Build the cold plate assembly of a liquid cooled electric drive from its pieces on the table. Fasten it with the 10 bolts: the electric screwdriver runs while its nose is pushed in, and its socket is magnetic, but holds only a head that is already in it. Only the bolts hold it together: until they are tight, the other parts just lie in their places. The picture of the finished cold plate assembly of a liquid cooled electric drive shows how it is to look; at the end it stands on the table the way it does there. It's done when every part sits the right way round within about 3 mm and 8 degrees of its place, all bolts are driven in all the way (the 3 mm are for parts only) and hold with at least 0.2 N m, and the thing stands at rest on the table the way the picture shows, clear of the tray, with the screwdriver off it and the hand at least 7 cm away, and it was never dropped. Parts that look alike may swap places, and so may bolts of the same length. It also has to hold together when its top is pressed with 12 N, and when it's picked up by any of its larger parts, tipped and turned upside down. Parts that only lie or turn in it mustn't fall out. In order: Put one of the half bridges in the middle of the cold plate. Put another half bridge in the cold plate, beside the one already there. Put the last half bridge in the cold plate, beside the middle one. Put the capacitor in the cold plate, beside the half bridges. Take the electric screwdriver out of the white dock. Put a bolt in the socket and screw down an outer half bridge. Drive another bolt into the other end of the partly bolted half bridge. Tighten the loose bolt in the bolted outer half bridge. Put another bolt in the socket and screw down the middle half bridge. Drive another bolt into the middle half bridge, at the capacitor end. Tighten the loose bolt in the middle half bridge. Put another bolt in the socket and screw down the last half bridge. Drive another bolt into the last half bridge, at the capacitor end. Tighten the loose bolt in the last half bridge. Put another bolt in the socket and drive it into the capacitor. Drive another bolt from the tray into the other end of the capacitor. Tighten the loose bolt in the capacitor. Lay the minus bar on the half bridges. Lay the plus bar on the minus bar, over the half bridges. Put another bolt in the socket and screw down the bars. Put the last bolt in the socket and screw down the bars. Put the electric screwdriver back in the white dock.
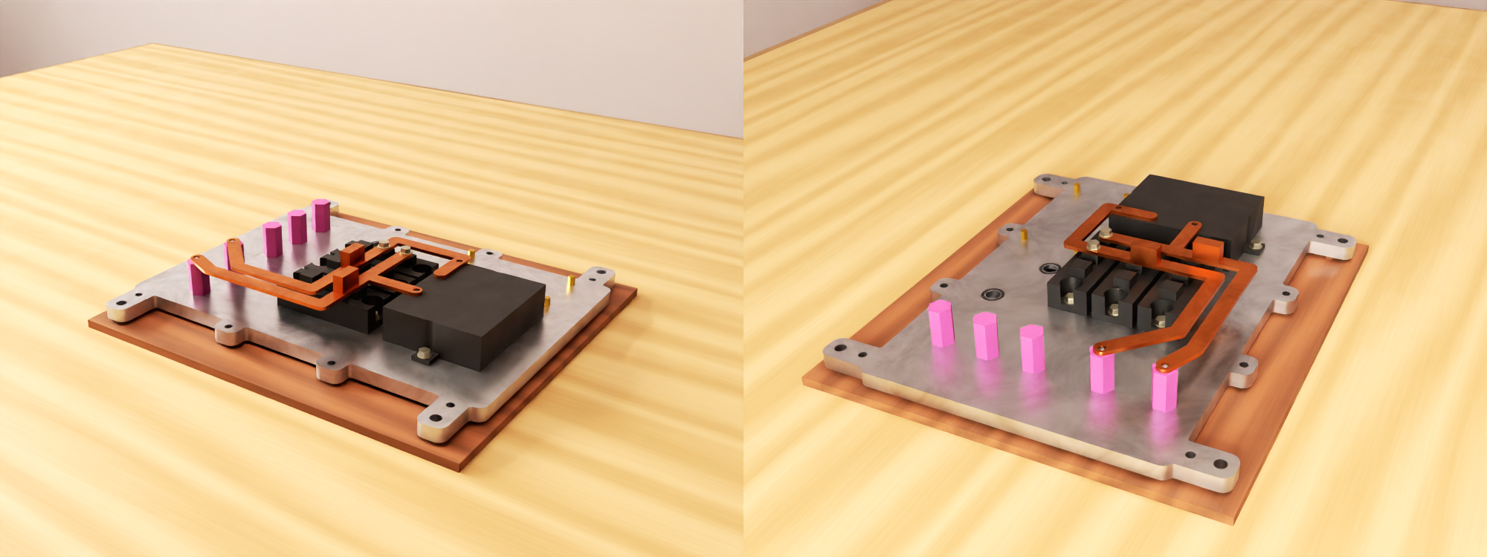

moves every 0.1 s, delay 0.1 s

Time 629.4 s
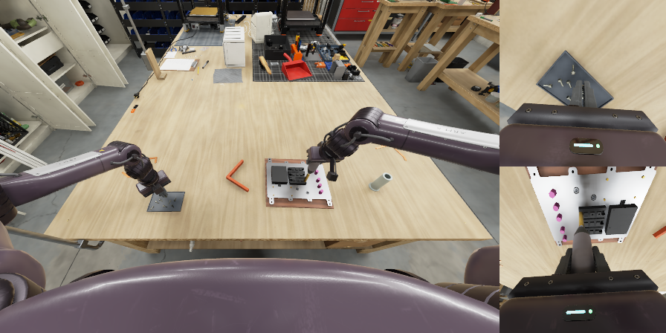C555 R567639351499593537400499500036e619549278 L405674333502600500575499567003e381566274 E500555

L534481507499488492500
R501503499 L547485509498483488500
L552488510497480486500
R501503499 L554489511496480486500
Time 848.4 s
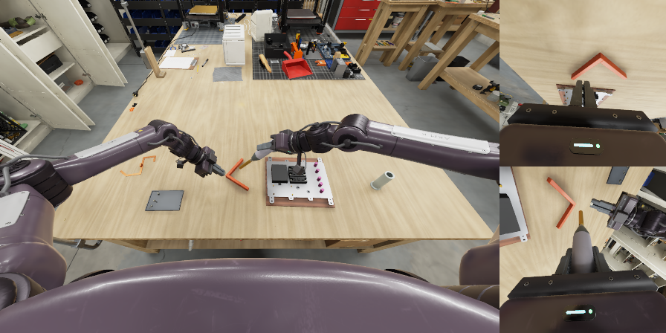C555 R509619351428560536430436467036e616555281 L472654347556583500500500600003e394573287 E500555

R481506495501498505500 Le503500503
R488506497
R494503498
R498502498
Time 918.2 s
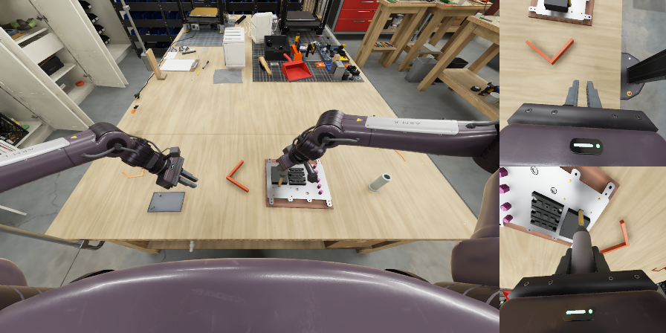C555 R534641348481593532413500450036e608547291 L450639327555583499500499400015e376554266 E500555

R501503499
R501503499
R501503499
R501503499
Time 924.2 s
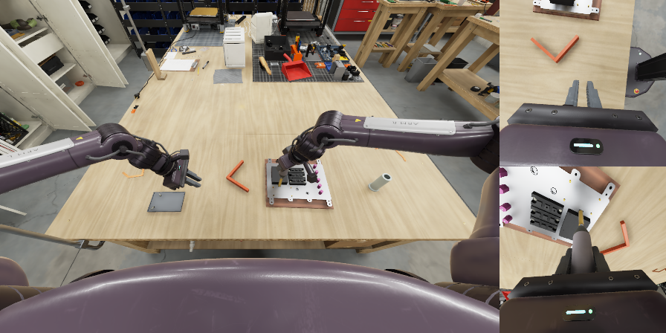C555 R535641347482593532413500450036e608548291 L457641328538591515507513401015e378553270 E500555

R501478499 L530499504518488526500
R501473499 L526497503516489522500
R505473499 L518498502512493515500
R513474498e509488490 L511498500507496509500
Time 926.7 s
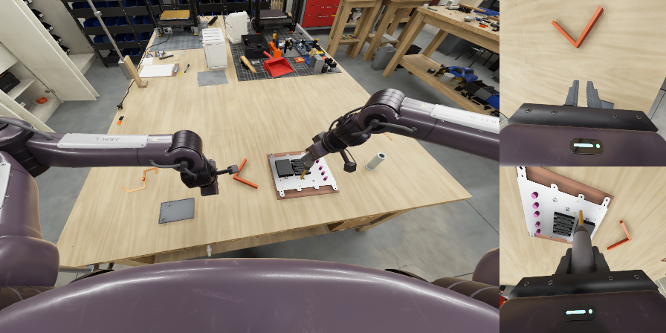C555 R557625347482593532413500450036e619543272 L468640331500591542514541410015e397554296 E500555

B497530476
B498518486
hold
hold
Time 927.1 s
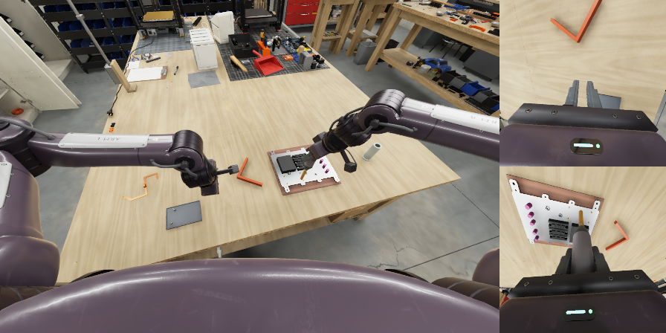C555 R557625347482593532413500450036e622543273 L469640331500591542514541410015e399554295 E500555

hold
hold
hold
hold
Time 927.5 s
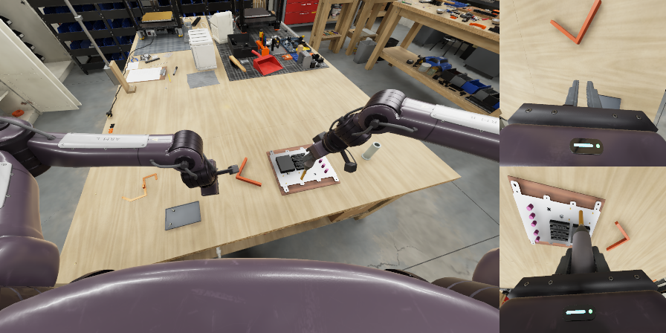C555 R556626347481593532413500450036e620543273 L468640330500591542513541410015e397554295 E500555

hold
hold
hold
hold
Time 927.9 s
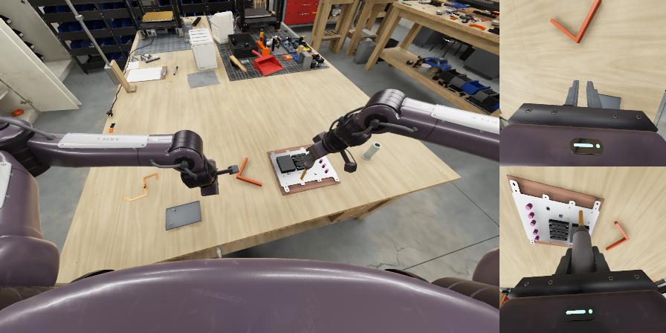C555 R556625347481593532413500450036e621543273 L468640330500591542513541410015e397554295 E500555

hold
hold
hold
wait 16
L498499500500499500509
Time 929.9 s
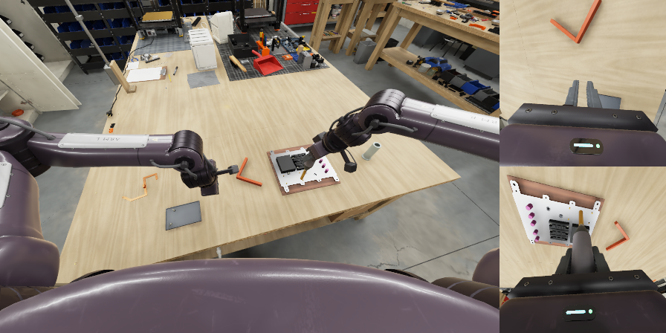C555 R556626347481593532413500450036e621543273 L468640330500591542513541410015e397554295 E500555

L497500503500498499500
L492502511499496498500
L484504522498491496500
L479506532497487494500
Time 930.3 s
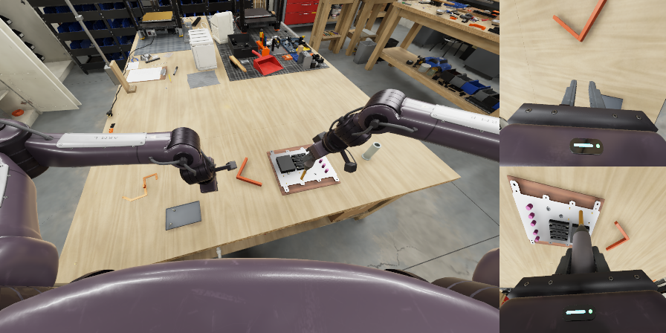C555 R556626347481593532413500450036e620543273 L464641336500592540522539411024e395554293 E500555

L476509538496485493500
L473510537496482493500
L470509532496481493500
L465508524495479492500
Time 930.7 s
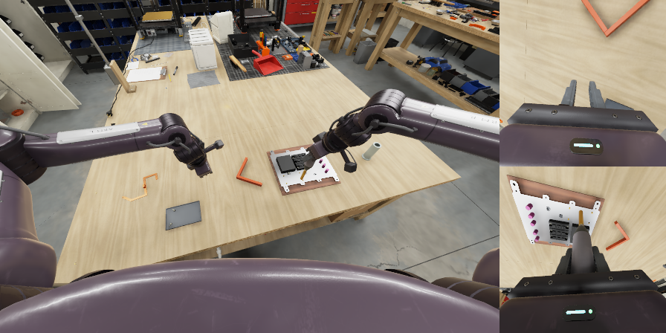C555 R556626347481593532413500450036e621543273 L453646353499594534549530418024e393556291 E500555

L458508517494476492500
L453507512494474492500
L452506508495474493500
L453507506495475494500
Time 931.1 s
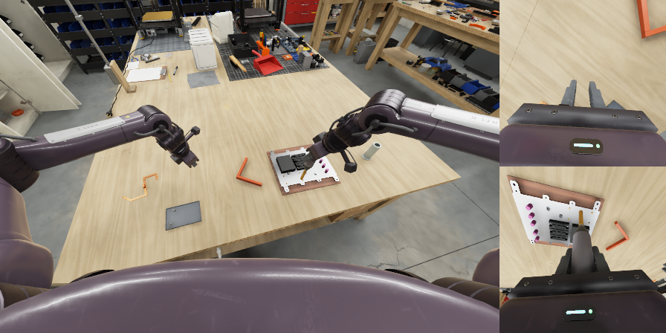C555 R556625347481593532413500450036e621543273 L433650359500597525579515441024e389558286 E500555

L452507507494475494500
L451508507494474495500e502501502
L450509506494473496500
L451508504494473496500
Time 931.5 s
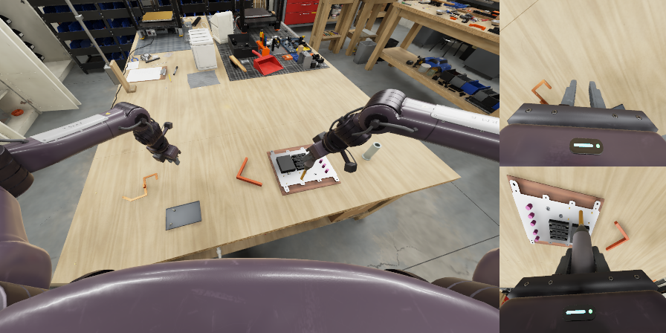C555 R557625347481593532413500450036e621543273 L411653363500599515597504477024e389559286 E500555

L454509500494474497500
L457510492495476498500
L458513481495478498500
L457515473496480499500
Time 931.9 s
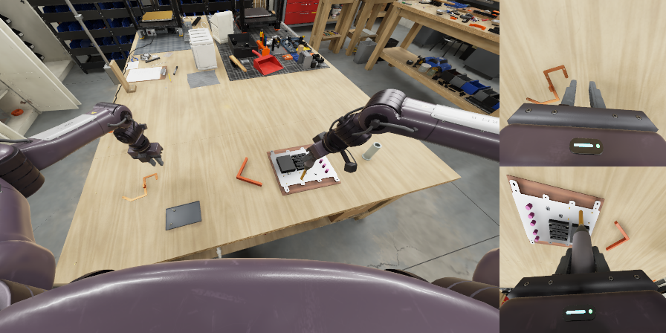C555 R556625347481593532413500450036e621543273 L391659359500600506599499515024e389562285 E500555

L460516470496482500500
L466516472497484500500
L474516477497488500500
L483515485498492500500
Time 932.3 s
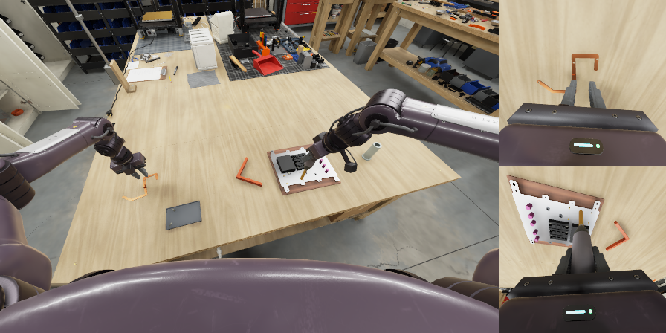C555 R557625347481593532413500450036e621543273 L376667348500600500592500538024e386565281 E500555

L492514492499496500500
L498510496
L501505497
L501502498
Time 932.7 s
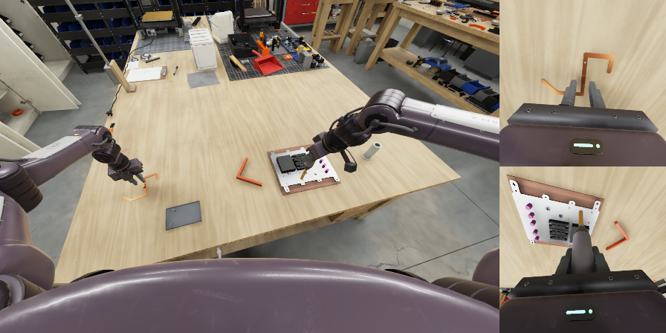C555 R557625347481593532413500450036e621543273 L373672346500600499591500542024e387568281 E500555

hold
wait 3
L501498498
hold
hold
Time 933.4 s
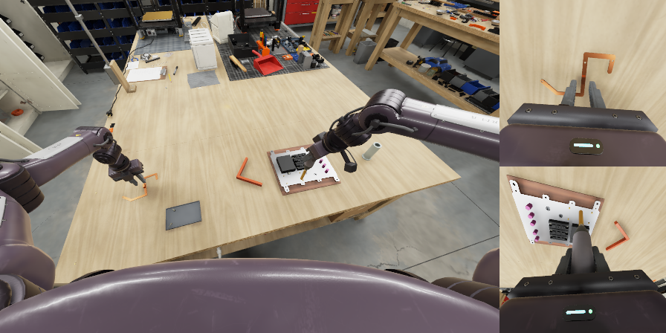C555 R557625347481593532413500450036e621543273 L373672346500600499591500541024e387568281 E500555

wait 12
L501500499
L501502499
L501507498
L502513498
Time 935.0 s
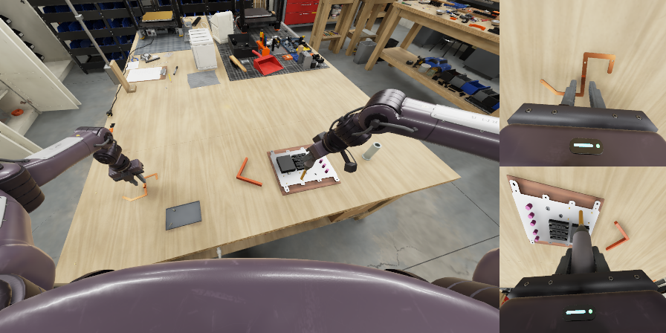C555 R557625347481593532413500450036e621543273 L373673346500600499591500541024e388569282 E500555

L502515498
L502513498
L501509499
L500505498
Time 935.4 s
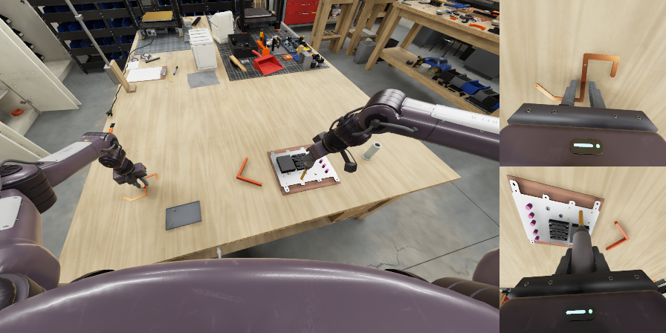C555 R557625347481593532413500450036e621543273 L374679346500600499591500541024e391572284 E500555

hold
hold
L501499499500499500476
hold
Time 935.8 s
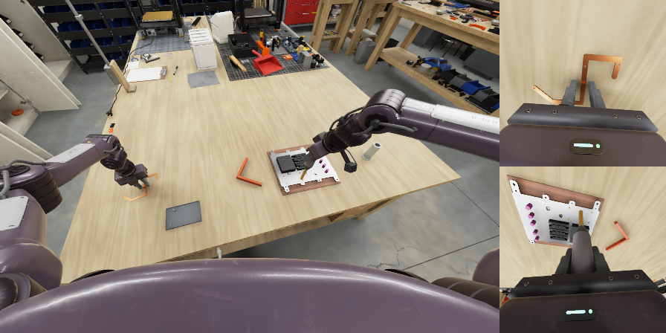C555 R557625347481593532413500450036e621543273 L373680346500600499591500542024e391573284 E500555

hold
hold
hold
hold
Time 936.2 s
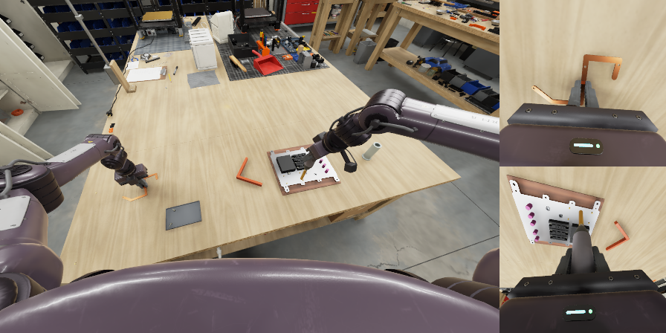C555 R557625347481593532413500450036e621543273 L374680346500600499591500542007e392573284 E500555

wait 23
L501497498
L501494498
L500487498
L500477498
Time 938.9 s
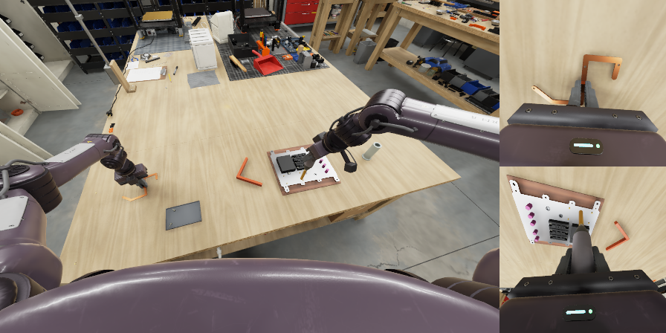C555 R557625347481593532413500450036e621543273 L374679346500600499591500542007e390571283 E500555

L501475497
L501480497
L501488498
hold
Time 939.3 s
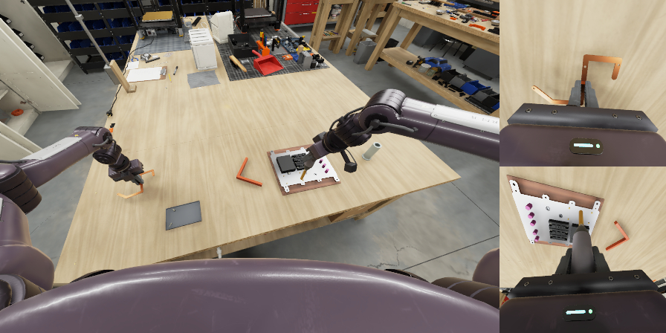C555 R557625347481593532413500450036e621543273 L373670346500600499591500542007e386567281 E500555

hold
hold
hold
hold
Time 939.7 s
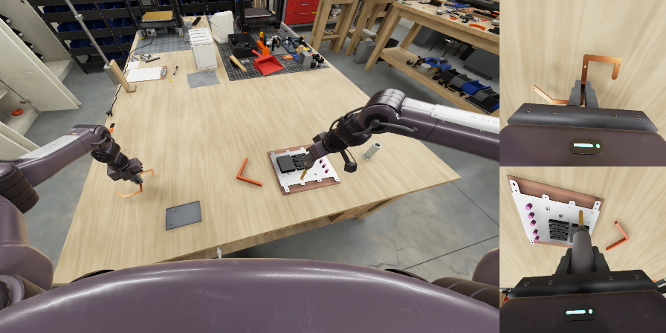C555 R557625347481593532413500450036e621543273 L374670346500600499591500542007e386567280 E500555

B500497501
B501490503
B503482506
B504473509
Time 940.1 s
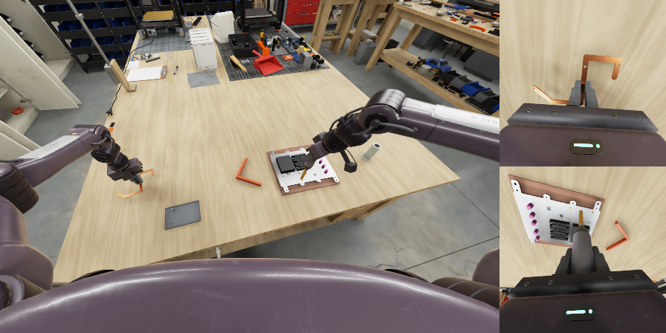C555 R557625347482593532413500450036e623543273 L374670346501600499591500542007e388567281 E500555

B505465512
B506457514
B507451516
B507446518
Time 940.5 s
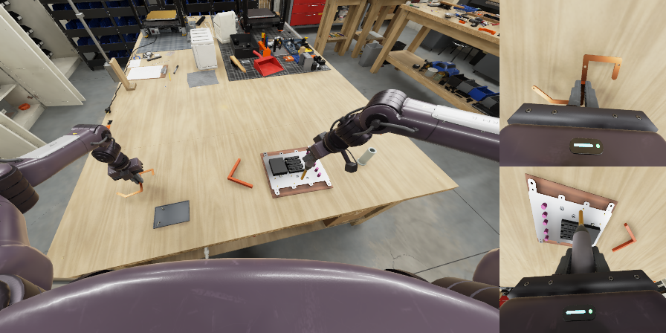C555 R557625347481593532413500450036e622543273 L374670346500600499591500542007e387567281 E500555

B508442519
B509438520
B510436521
B510435522
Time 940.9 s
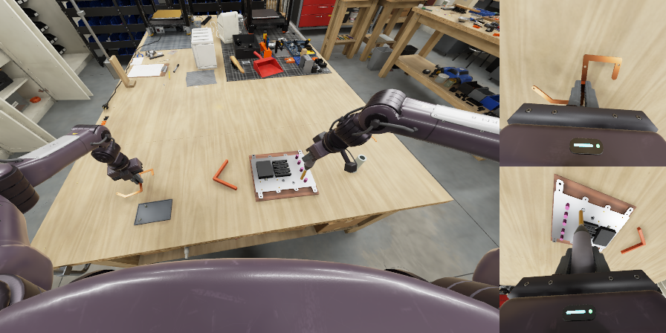C555 R557625347481593532413500450036e621543273 L374670346500600499591500542007e387567281 E500555

B510435522
B509436521
B509438520
B509441519
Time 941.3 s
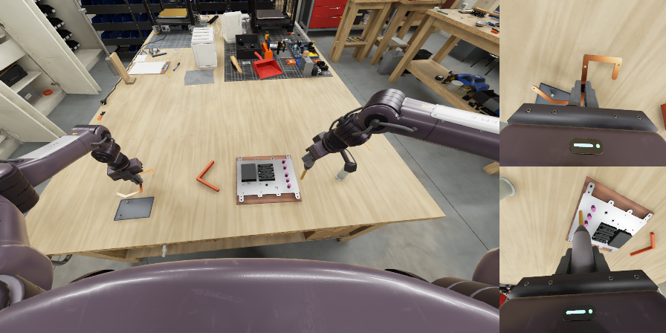C555 R556625347481593532413500450036e621543273 L373670346500600499591500542007e386567281 E500555

B508446518
B507452516
B506458514
B504465512
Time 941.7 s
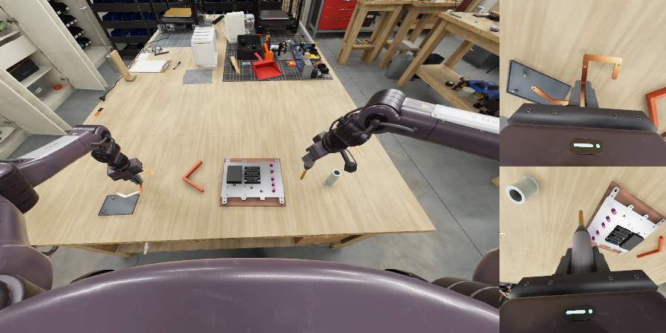C555 R556626347481593532413500450036e620543273 L373670346500600499591500542007e385567280 E500555

B503473510
B503482506
B502490503
hold
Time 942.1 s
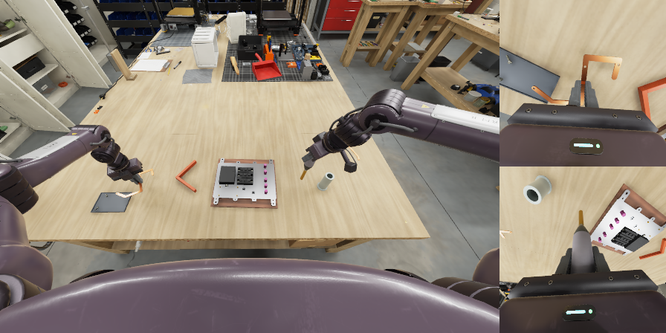C555 R556625347481593532413500450036e620543273 L373669346500600499591500542007e385567280 E500555

hold
hold
hold
hold
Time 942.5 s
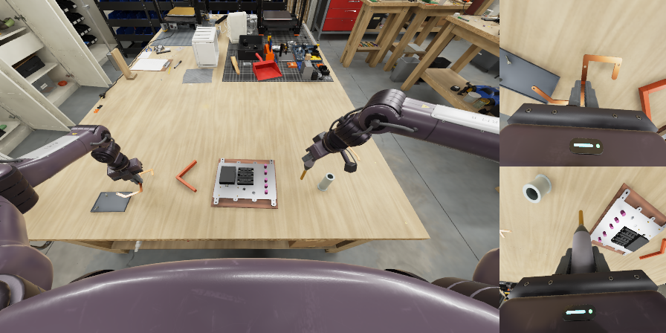C555 R557625347482593532413500450036e622543273 L374670346500600499591500542007e387567280 E500555

hold
hold
hold
hold
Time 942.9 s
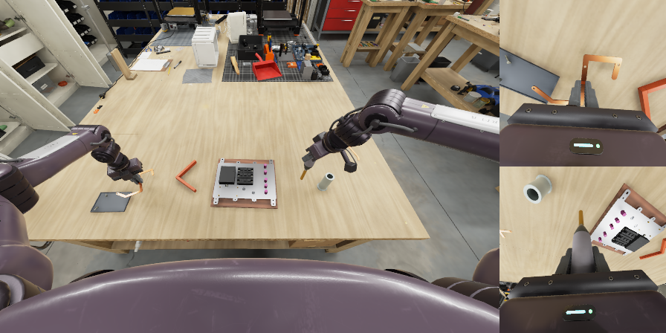C555 R557625347481593532413500450036e621543273 L374670346500600499591500542007e386567280 E500555

hold
hold
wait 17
L503498499500499500500
L507498499500496500500
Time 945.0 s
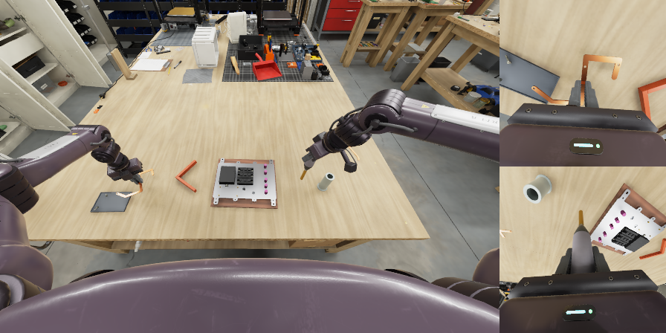C555 R557625347481593532413500450036e621543273 L374670346500600499590500543007e386567280 E500555

L519497500500489500500
L532495500500481500500
L542494501500474501500
L547495503500470501500
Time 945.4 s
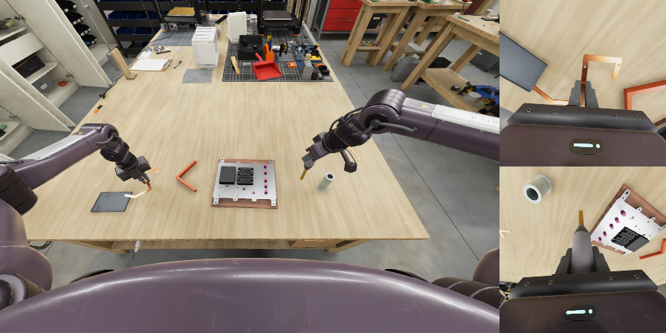C555 R557625347481593532413500450036e621543273 L387668347500600499575500566007e386568279 E500555

L551495504500469500500
L552494504500468499500
L551494503500467500500
L550495503500467500500
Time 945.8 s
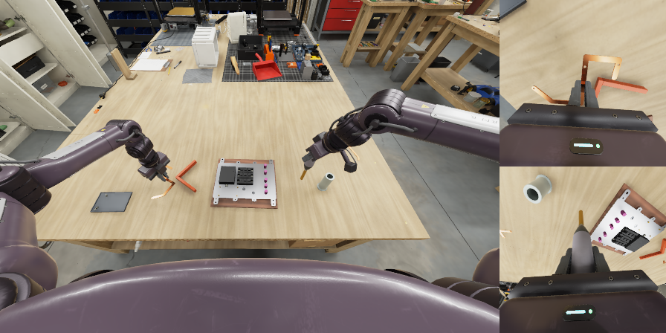C555 R556625347481593532413500450036e621543273 L409666349500600500535500594007e389571283 E500555

L552495504500467500500
L554495505500466500500e524504522
L555495506500466500500e526495526
L554495505500466500500e528492526
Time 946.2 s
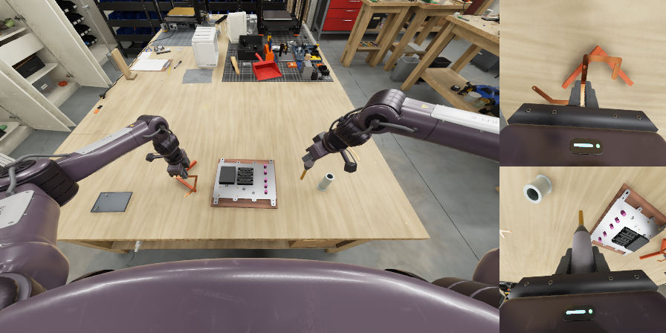C555 R557625347481593532413500450036e621543273 L433665351500600500484500599007e398573291 E500555

L553494504500467500500e531495524
L553493504500467500500e534497523
L553494503500466500500e537498521
L554494503500465500500e539498519
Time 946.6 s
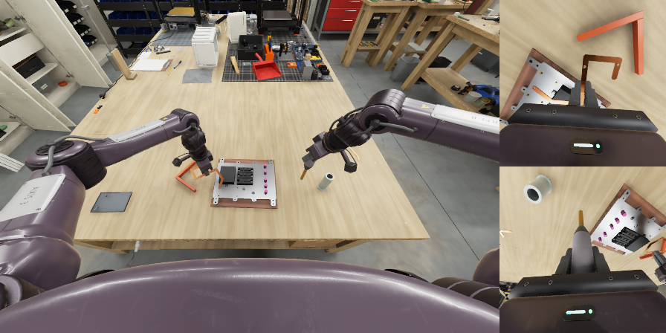C555 R556625347481593532413500450036e621543273 L457663353500600500437500578007e412571300 E500555

L553495504500466500500
L552495504500467500500e545499515
L551495504501468499500
L548495504501469499500
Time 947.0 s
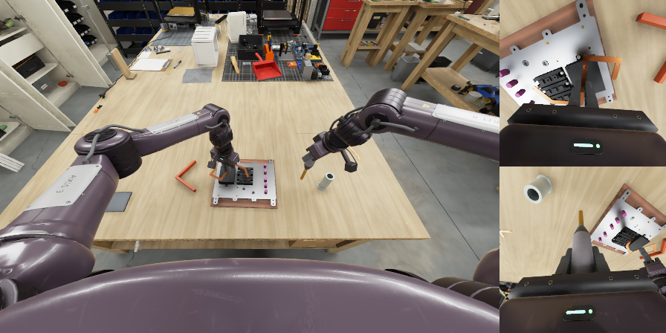C555 R556625347481593532413500450036e620543273 L481660356500600500407500536007e430570307 E500555

L540499502500474500500
L530502501500480500500
L518506500501487500500
L507509499501494499500
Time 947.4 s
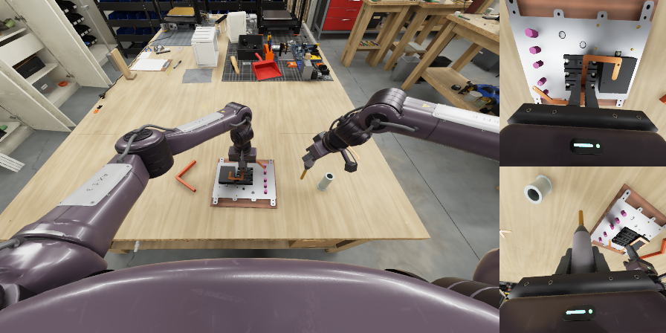C555 R556625347481593532413500450036e620543273 L495662357499600500400499505007e445573307 E500555

L500507499
L498504499
L499501499500500500500
hold
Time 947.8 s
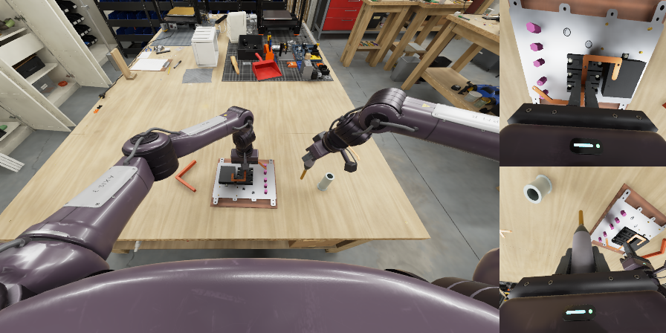C555 R556625347481593532413500450036e620543273 L496664357500600500400500503007e446574307 E500555

hold
hold
hold
hold
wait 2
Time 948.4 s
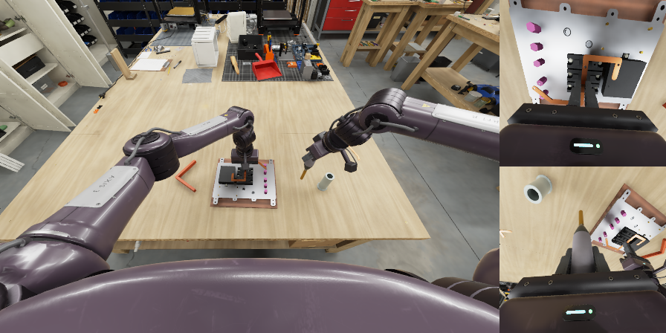C555 R556625347481593532413500450036e620543273 L496664357500600500400500504007e446574307 E500555

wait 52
L498499498
L498501498
L498503498
L499505498
L499506498
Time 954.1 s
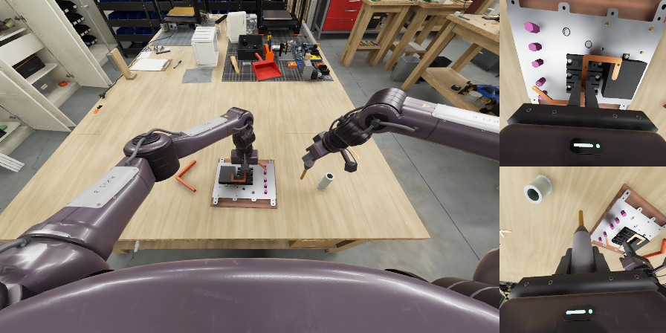C555 R556625347481593532413500450036e620543273 L496666357500600500400500504007e447575306 E500555

L499505498
L498503498
L499501498
L499501498
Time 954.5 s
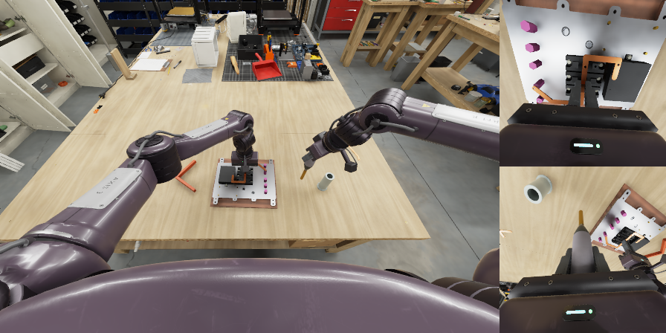C555 R556625347481593532413500450036e620543273 L496668357500600500400500504007e447575306 E500555

hold
L498500499
L498500498
L498499497
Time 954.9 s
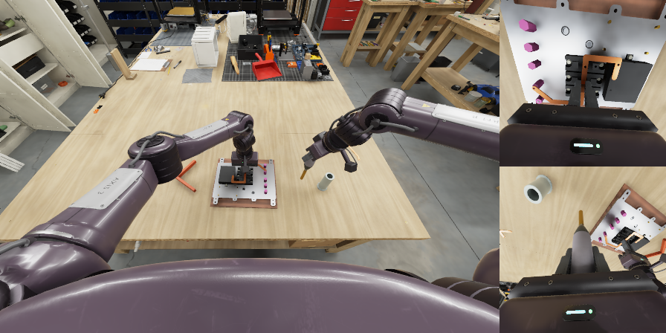C555 R556625347481593532413500450036e620543273 L496669357500600500400500504007e448576306 E500555

L498499497
L499499497
L500500498
hold
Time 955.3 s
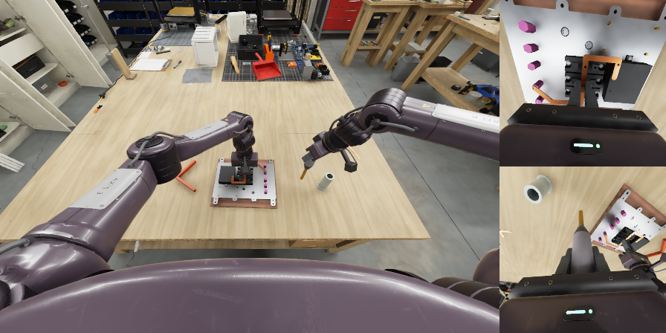C555 R556625347481593532413500450036e620543273 L496669357500600500400500503007e447576306 E500555

hold
L499499498
hold
L499500498
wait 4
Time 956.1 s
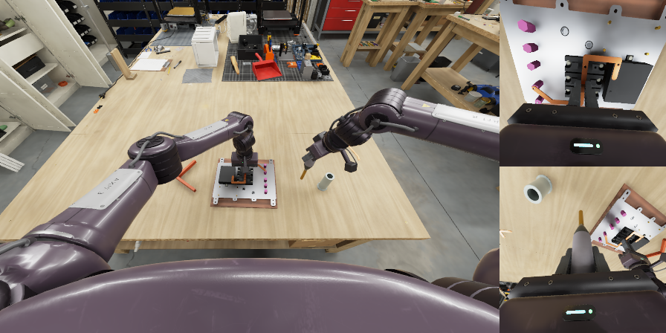C555 R556625347481593532413500450036e620543273 L496669357500600501400500504007e448576306 E500555

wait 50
L500499498500500500514
L500499498500500500513
hold
hold
hold
hold
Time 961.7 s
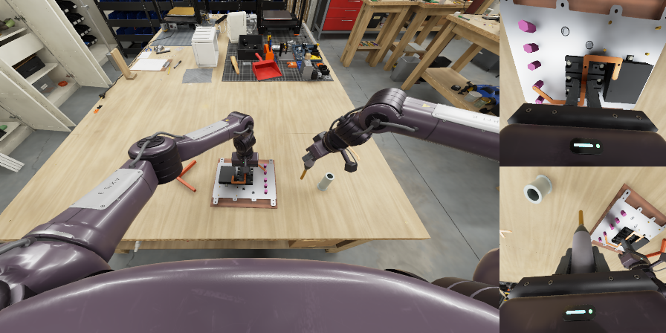C555 R556625347481593532413500450036e620543273 L496669357500600500400500504020e448576306 E500555

hold
hold
hold
L498499498
hold
